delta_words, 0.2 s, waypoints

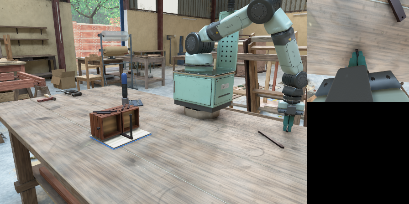R 596 377 940, 0 100 1, -90 0 44, 7. Camera 389, 0 26 97, 100 1 0

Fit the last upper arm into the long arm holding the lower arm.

R right 0 close 3
